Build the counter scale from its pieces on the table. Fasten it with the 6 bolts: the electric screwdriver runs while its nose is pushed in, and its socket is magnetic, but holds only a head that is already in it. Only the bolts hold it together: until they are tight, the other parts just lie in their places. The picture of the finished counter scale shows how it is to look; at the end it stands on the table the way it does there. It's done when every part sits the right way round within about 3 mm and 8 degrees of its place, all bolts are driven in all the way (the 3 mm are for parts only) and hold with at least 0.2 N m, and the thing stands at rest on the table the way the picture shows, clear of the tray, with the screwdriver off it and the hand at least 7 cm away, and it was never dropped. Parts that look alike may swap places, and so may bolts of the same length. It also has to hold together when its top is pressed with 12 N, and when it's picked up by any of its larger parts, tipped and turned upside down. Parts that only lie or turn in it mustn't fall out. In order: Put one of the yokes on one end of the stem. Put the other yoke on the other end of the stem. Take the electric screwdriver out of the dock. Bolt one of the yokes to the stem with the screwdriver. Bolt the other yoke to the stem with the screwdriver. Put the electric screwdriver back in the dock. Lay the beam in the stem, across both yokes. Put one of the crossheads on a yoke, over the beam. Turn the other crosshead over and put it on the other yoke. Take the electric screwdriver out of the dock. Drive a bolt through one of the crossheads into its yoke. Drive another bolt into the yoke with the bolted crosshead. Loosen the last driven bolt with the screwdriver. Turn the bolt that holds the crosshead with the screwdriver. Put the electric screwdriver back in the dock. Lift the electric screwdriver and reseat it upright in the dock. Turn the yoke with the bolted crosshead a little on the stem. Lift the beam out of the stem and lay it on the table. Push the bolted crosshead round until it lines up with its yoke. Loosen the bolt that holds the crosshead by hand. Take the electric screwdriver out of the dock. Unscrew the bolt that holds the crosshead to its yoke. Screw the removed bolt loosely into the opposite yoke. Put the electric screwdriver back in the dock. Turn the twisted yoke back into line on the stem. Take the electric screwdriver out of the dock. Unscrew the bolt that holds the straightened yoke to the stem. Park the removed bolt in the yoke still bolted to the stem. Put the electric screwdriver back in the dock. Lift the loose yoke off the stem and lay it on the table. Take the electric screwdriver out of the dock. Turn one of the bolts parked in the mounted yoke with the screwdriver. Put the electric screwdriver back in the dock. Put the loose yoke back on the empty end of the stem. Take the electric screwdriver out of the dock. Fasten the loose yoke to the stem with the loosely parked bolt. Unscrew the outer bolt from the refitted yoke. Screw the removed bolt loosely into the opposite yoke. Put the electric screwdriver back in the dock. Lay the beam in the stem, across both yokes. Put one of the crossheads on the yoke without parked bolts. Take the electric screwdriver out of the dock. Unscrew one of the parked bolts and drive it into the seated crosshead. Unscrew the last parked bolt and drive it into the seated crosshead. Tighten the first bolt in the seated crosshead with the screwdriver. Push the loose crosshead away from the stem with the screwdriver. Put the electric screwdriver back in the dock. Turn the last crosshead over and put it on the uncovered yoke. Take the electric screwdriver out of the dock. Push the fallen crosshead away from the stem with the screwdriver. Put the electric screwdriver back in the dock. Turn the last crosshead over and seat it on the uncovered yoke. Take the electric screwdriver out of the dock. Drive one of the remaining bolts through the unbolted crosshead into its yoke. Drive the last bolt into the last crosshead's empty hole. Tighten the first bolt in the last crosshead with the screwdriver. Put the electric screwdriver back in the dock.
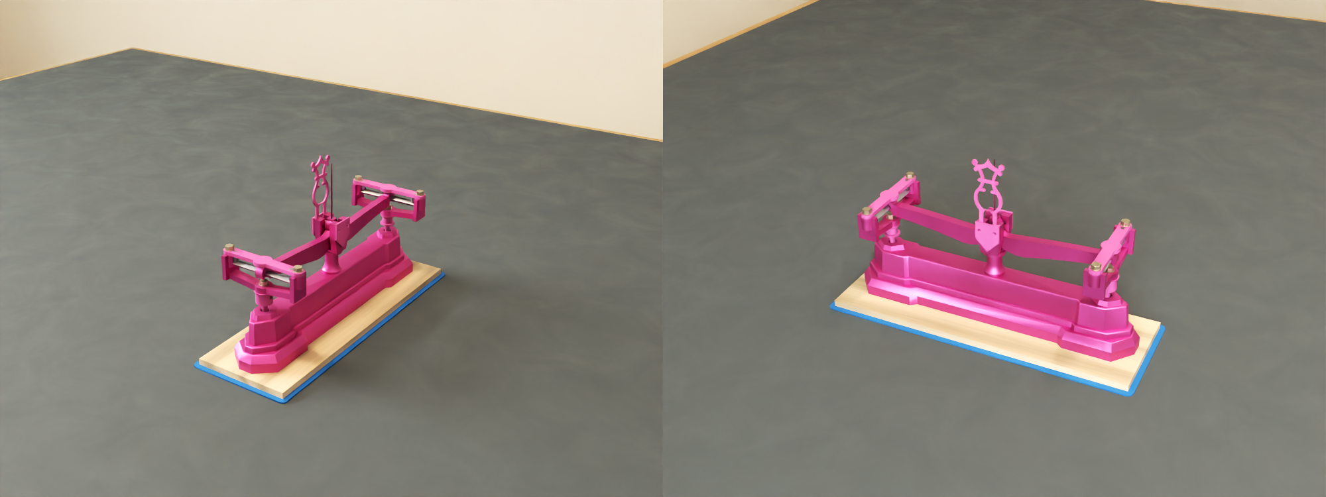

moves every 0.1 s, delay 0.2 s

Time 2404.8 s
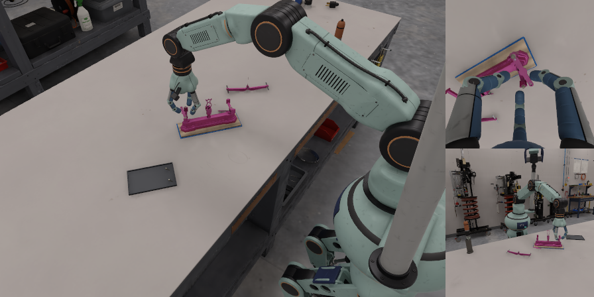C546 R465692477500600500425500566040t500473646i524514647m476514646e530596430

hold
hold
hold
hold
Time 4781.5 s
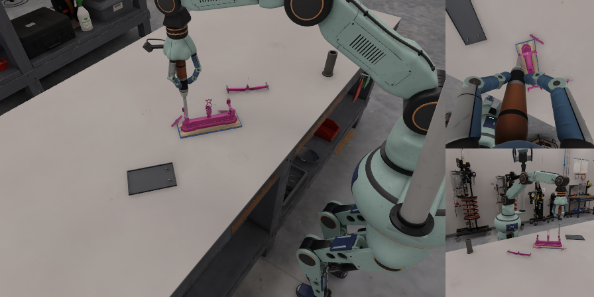C546 R467656466502600498563500578022t500475645i515507644m486507644e547580437

R501499499500549501500t498530483
R501499498500543500500t498530483
R500499498500534500500t498530483
R500499499500522500500t498530483
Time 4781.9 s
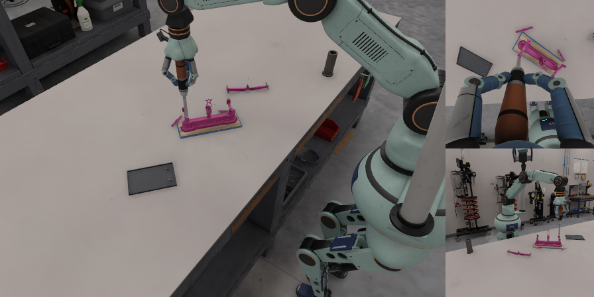C546 R468656465500600497597501523022t500475645i515507644m486507644e548578437

R500499500500509500500t498530483
R500499500t498530483
Rt498530483
Rt498530483
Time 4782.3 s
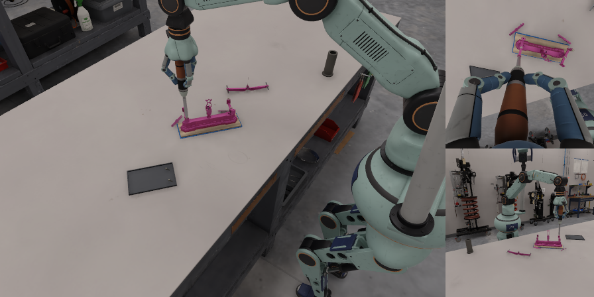C546 R468656465499600498600501496022t500475645i515507644m486507644e548578436

Rt498530483
Rt498530483
Rt498530483
Rt498530483
Rt498530483
Rt498530483
Rt498530483
Rt498530483
Rt498530483
Rt498530483
Rt498530483
Rt498530483
Rt498530483
Rt498530483
Rt498530483
Rt498530483
Rt498530483
Rt498530483
Rt498530483
Rt498530483
Rt498530483
Rt498530483
Rt498530483
Rt498530483
Rt498530483i483486487
Rt498530483
Rt498530483
Rt498530483
Rt498530483
Rt498530483
R501500500t498530483
R501501499t498530483
R500502499t498530483
R500502499500499500500t498530483
R500502500500494500500t498530483
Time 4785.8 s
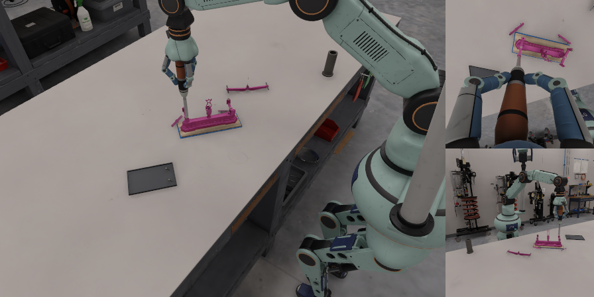C546 R468656465499600498600500496022t500475645i515507644m486507644e549577436

R500501501500485500500t498530483
R500500501500473500500t498530483
R500500501500463500500t498530483
R500500502500458500500t498530483
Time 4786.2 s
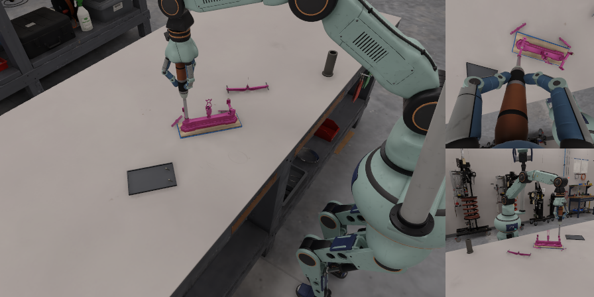C546 R468657465500600498599500513022t500475645i515507644m486507644e548578437

R499500502500457500500t498530483
R499500502500456500500t498530483
R499500501500456500500t498530483
R499500501500456500500t498530483
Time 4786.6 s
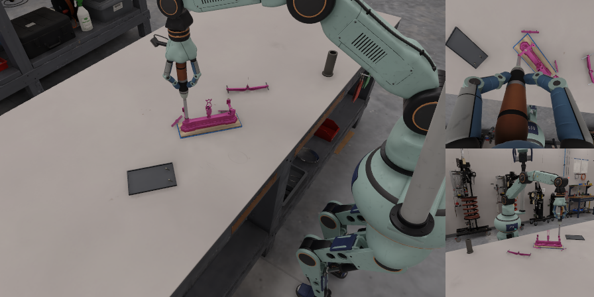C546 R468657465501600498578501563022t500475645i515507644m486507644e547579437

R498500501500457500500t498530483
R498500500500457500500t498530483
R498500500500457500500t498530483
R498500500500457500500t498530483
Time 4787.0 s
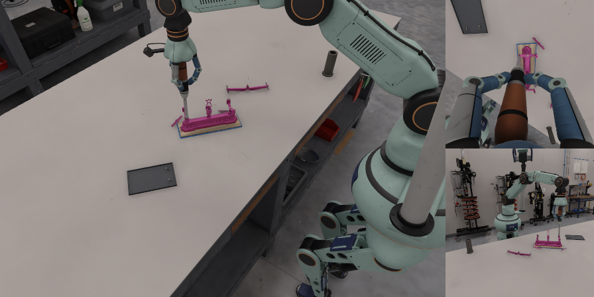C546 R467657466502600499514501599022t500475645i515507644m486507644e546581437

R498500499500457500500t498530483
R498500499500457500500t498530483
R498500499500457500500t498530483
R499500498500457500500t498530483
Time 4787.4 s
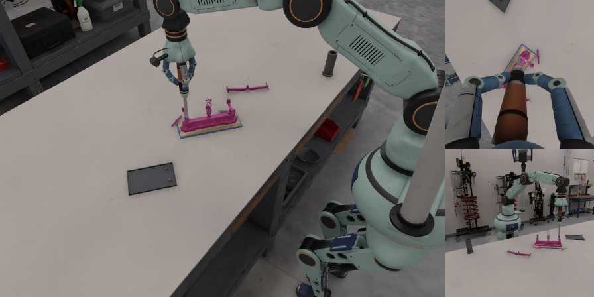C546 R466657466502600500457501590022t500475645i515507644m486507644e546581436

R499500498500457500500t498530483
R499500498500457500500t498530483
R500500498500457500500t498530483
R500500498500457500500t498530483
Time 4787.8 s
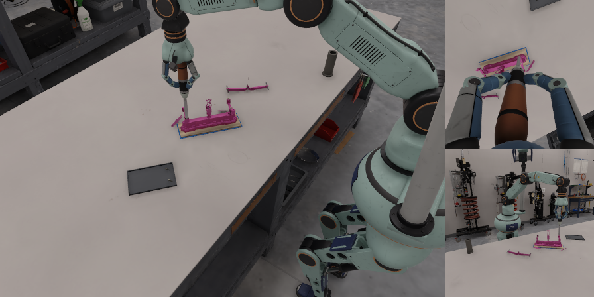C546 R465657465501600502407500537022t500475645i515507644m486507644e546581436

R500500498500457500500t498530483
R501500498500457500500t498530483
R501500498500458500500t498530483
R501500498500458499500t498530483
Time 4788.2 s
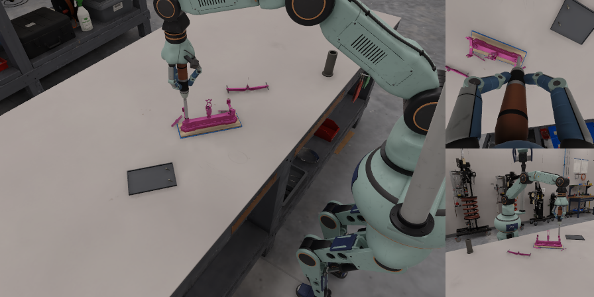C546 R465657465500600502402500480022t500475645i515507644m486507644e547579435

R501500498500457499500t498530483
R501500499500457500500t498530483i483485487
R502500500500457500500t498530483
R502500500500457500500t498530483
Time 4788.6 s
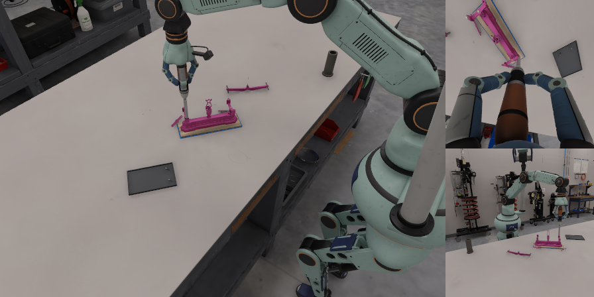C546 R466657464499600502434501424022t500475645i515507644m486507644e548578435

R502500500500457500500t498530483
R502500500500457499500t498530483
R502500500500459499500t498530483
R501500500500467500500t498530483
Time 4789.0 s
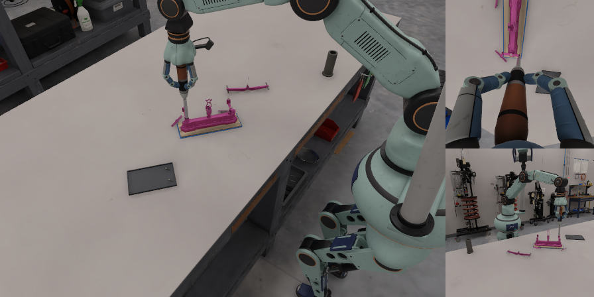C546 R466657464497600500503500400022t500475645i515507644m486507644e549577435

R501500500500477500500t498530483
R501500500500488500500t498530483
Rt498530483
Rt498530483
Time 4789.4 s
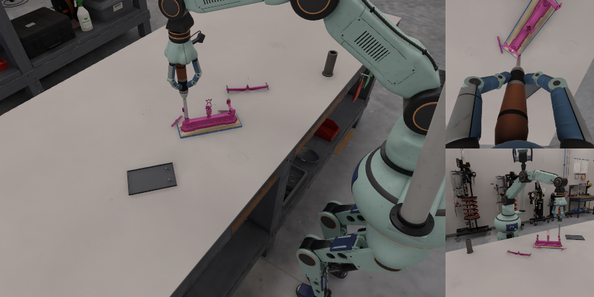C546 R467657464498600499546500411022t500475645i515507644m486507644e549576435

Rt498530483
Rt498530483
Rt498530483
Rt498530483
Rt498530483
Rt498530483
Rt498530483
Rt498530483
Rt499530483
Rt499530483
Rt499530483
Rt499530483
Rt499530483
Rt499530483
Rt499530483
Rt499530483i482486487
Rt499530483
Rt499530483
Rt499530483
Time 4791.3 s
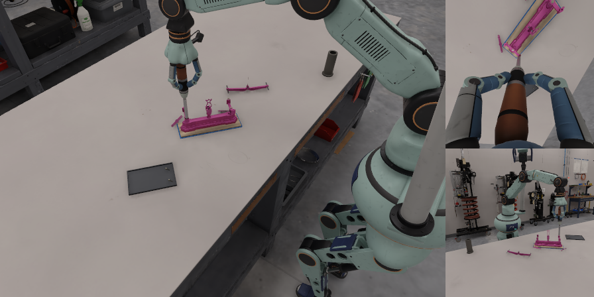C546 R467657464497600499546500411022t500475645i515507644m486507644e549576436

Rt499530483
Rt499530483
R500499500t499530483
R500497499t499530483
R500495499500505500500t499530483
R500494500500513500500t499530483
R499495500500526500500t499530483
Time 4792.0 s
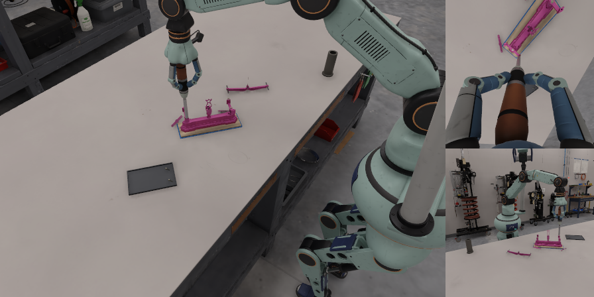C546 R467657463498600499545500411022t500475645i515507644m486507644e549576435

R498498500500540500500t499530483
R498499500500547500500t499530483
R498499500500549500500t499530483
R498499500500550500500t499530483
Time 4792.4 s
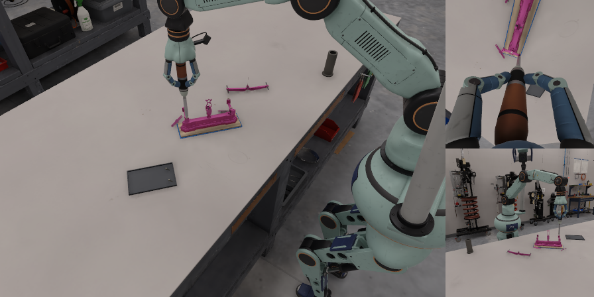C546 R466656463498600500500500400022t500475645i515507644m486507644e549576435

R498499501499549500500t499530483
R499499502499550500500t499530483
R499500502500550500500t499530483
R499499502500550500500t499530483
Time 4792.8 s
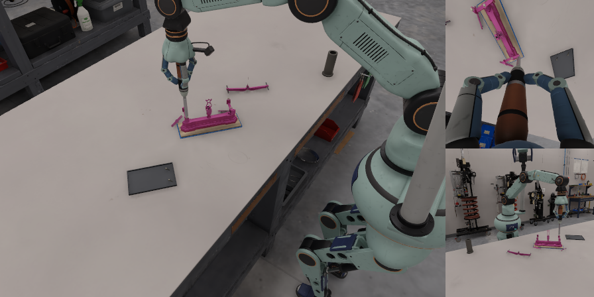C546 R465656464499600501431500427022t500475645i515507644m486507644e548578435

R500499501500549500500t499530483
R500499502500549500500t499530483
R500499502500550500500t499530483
R501499502500550500500t499530483
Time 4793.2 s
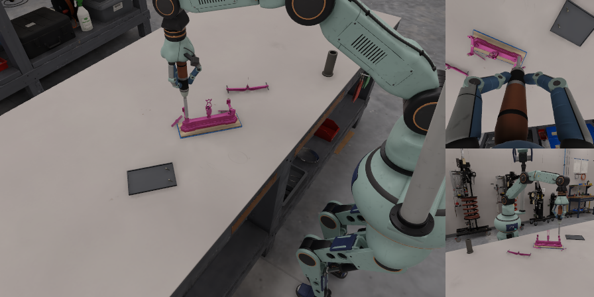C546 R465656465501600502400501504022t500475645i515507644m486507644e546580435

R501499502500550500500t499530483
R501499502500549500500t499530483
R502500502500550500500t499530483
R502500501500550500500t499530483
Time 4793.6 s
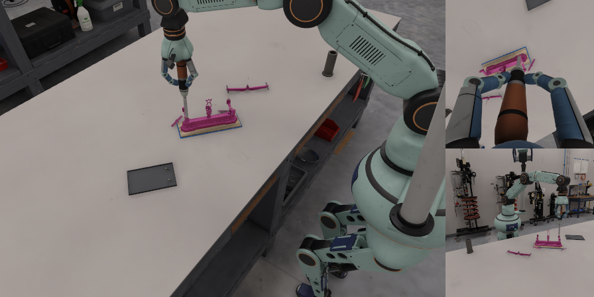C546 R466656466502600501431501572022t500475645i515507644m486507644e546581436

R502499500500550501500t499530483
R503498500500549501500t499530483
R503498500500550500500t499530483
R502499500500550500500t499530483
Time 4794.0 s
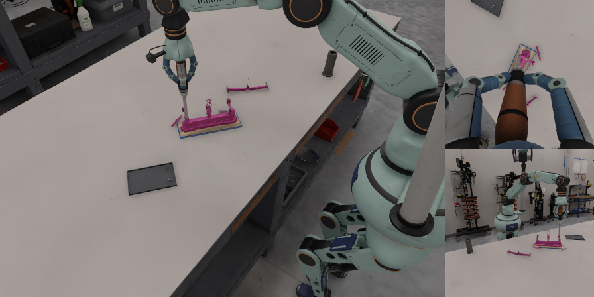C546 R467656466502600500500500600022t500475645i515507644m486507644e546581436

R502500499500549500500t499530483
R502499498499549500500t499530483
R502499498499550500500t499530483
R501499498500550500500t499530483
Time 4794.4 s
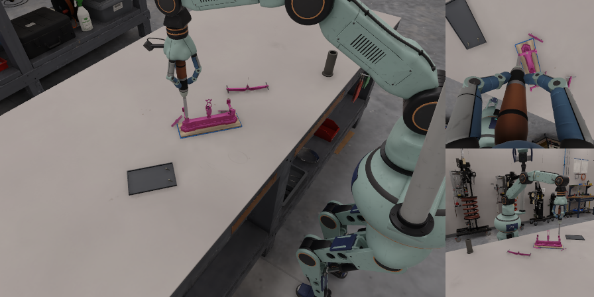C546 R467656465502600498569500572022t500475645i515507644m486507644e547580437

R501499498500548500500t499530483
R501499498500539500500t499530483
R500499499500529500500t499530483
R500499499500517500500t499530483
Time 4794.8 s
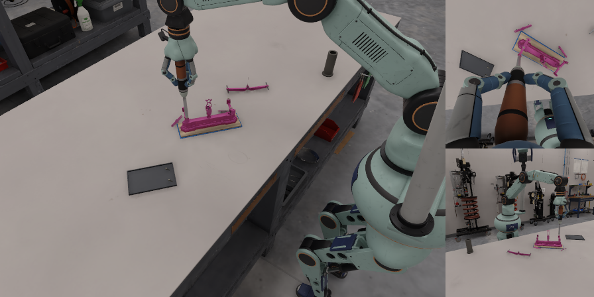C546 R468656465500600497599500511022t500475645i515507644m486507644e548578436

Rt499530483
Rt499530483
Rt499530483
Rt499530483
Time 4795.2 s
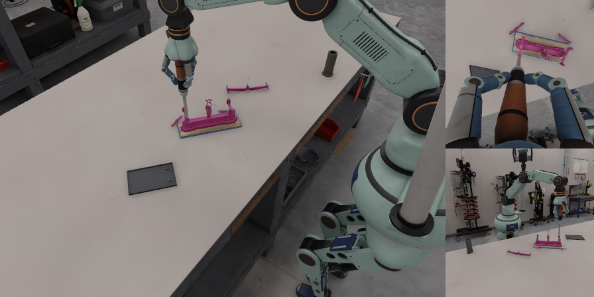C546 R468656464500600497600500496022t500475645i515507644m486507644e548578436

Rt499530483
Rt499530483
Rt499530483
Rt499530483
Rt499530483
Rt499530483i482485487
Rt499530483
Rt499530483
Rt499530483
Rt499530483
Rt499530483
Rt499530483
Rt499530483
Rt499530483
Rt499530483
Rt499530483
Rt499530483
Rt499530483
Rt499530483
Rt499530483
R500500501t499530483
R500501501t499530483
R500502501t499530483
R500502501500499500500t499530483
R500502501500494500500t499530483
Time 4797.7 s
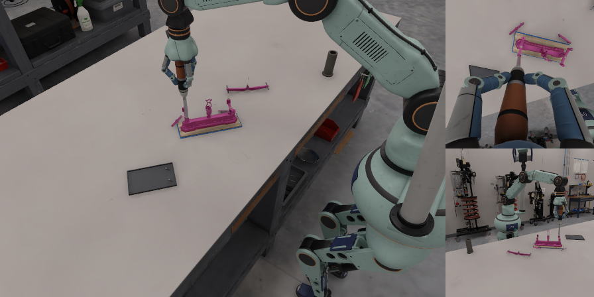C546 R468656465500600497600500497022t500475645i515507644m486507644e548578437

R500501501500486500500t499530483
R500500501501473500500t499530483
R500500501501463500500t499530483
R499500501500458500500t499530483
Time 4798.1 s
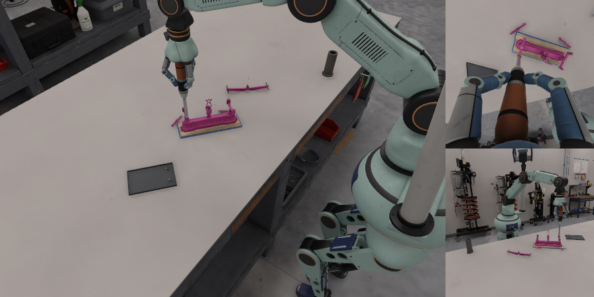C546 R468657465500600497599500513022t500475645i515507644m486507644e548579437

R499500502500457500500t499530483
R499500502500457500500t499530483
R498500502500457500500t499530483
R498500501500457500500t499530483
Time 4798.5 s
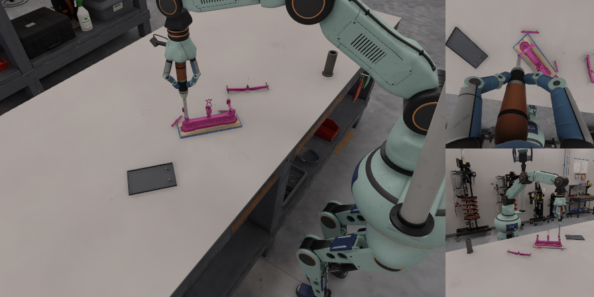C546 R467657466502600498572500570022t500475645i515507644m486507644e547580437

R498499501500457500500t499530483
R498499500500457500500t499530483
R498500500501456500500t499530483
R499499499501456500500t499530483
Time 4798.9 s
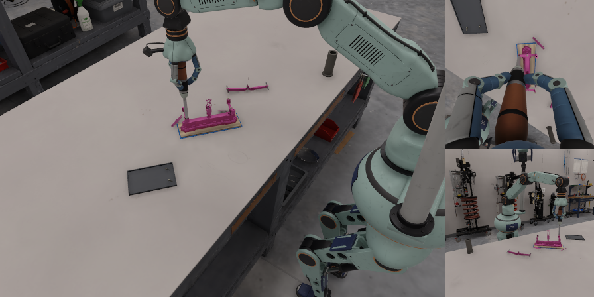C546 R467657466503600499522501597022t500475645i515507644m486507644e546582437

R499499499500457500500t499530483
R498499499500457500500t499530483
R498499499500457500500t499530483
R499500499500457500500t499530483
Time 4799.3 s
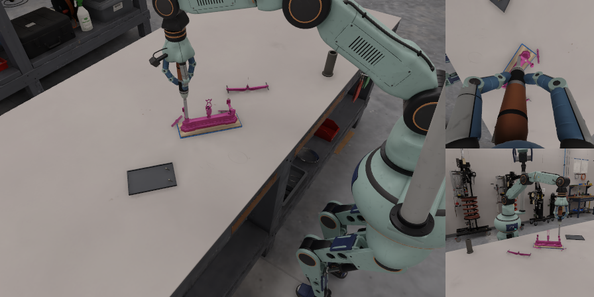C546 R466657466503600501450500587022t500475645i515507644m486507644e546582436

R499500499500456500500t499530483
R500500499500456500500t499530483
R500500498500457500500t499530483
R500500498500457500500t499530483
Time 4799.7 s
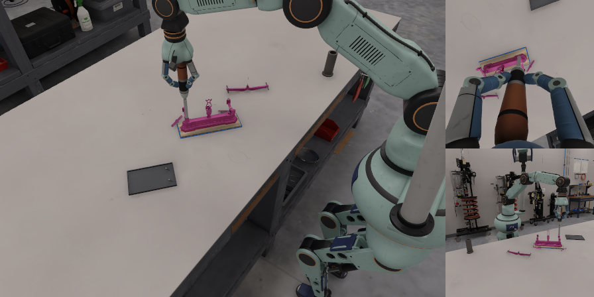C546 R465657466501600502410500544022t500475645i515507644m486507644e546581436

R500500499500457500500t499530483
R500500499500457500500t499530483
R501500498500457500500t499530483
R502500498501457500500t499530483
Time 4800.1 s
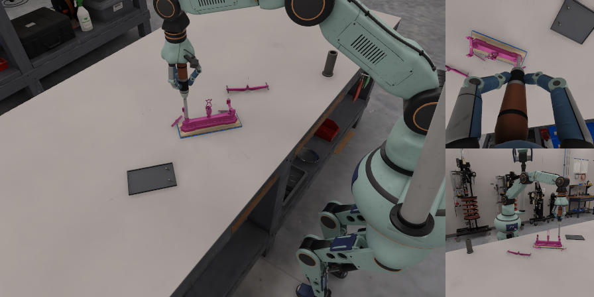C546 R465657465500600502402500480022t500475645i515507644m486507644e547580435

R501500499501456500500t499530483
R501501499500457499500t499530483
R502501500500456499500t499530483
R502501500500456500500t499530483
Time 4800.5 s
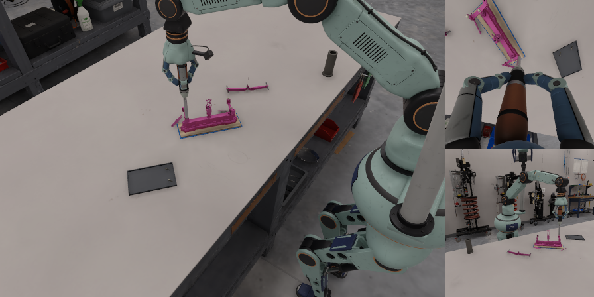C546 R466657464498600502441500419022t500475645i515507644m486507644e548578435

R502500500500457500500t499530483
R502500500501457500500t499530483
R501501500501459500500t499530483
R501500500500468500500t499530483
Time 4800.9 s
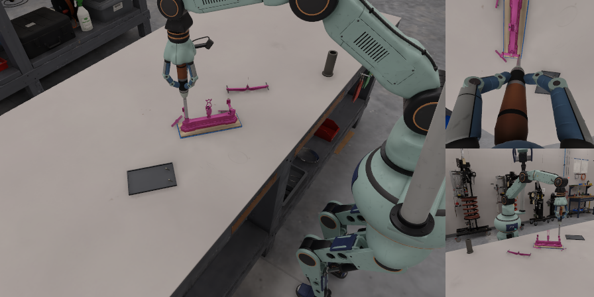C546 R466657464498600500496500400022t500475645i515507644m486507644e548577435

R501500501500478500500t499530483
R500500501500489500500t499530483
Rt499530483
Rt499530483
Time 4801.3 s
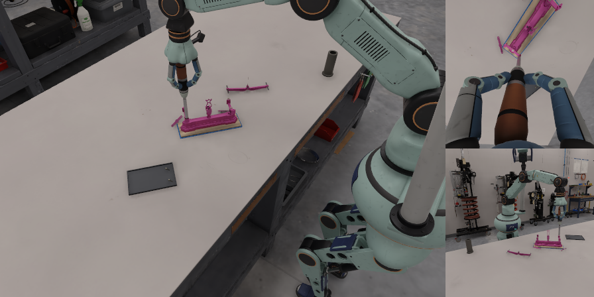C546 R467657464498600499546500411022t500475645i515507644m486507644e549577436

R500500500501500500500t499530483
Rt499530483
Rt499530483
Rt499530483
